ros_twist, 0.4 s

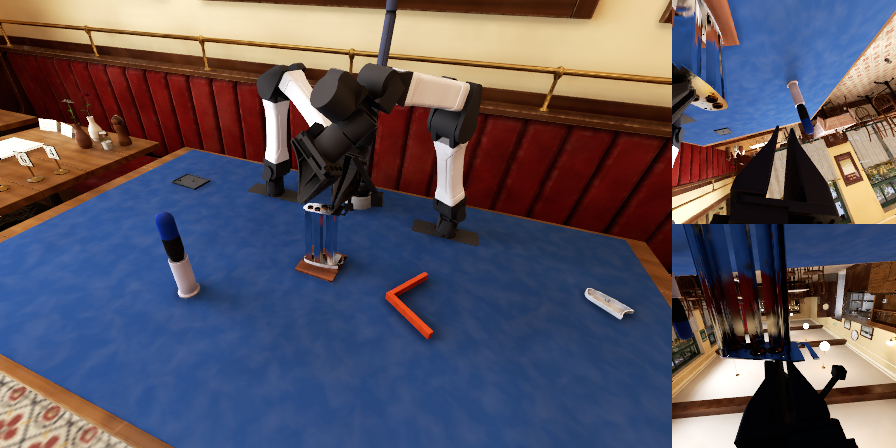R 340 28 189, 99 5 -9, -6 99 -13, 6. L 432 -1 250, 23 -66 -72, 92 -10 39, 14. Camera 900 226 560, -77 -26 -58, -35 94 4

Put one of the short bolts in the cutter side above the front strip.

right_twist: {linear: {x: 0.000, y: 0.002, z: 0.004}, angular: {x: 0.00, y: 0.00, z: 0.00}}
right_gripper: {position: 0.002}
left_twist: {linear: {x: 0.000, y: 0.000, z: 0.000}, angular: {x: 0.00, y: 0.00, z: 0.00}}
left_gripper: {position: 0.014}
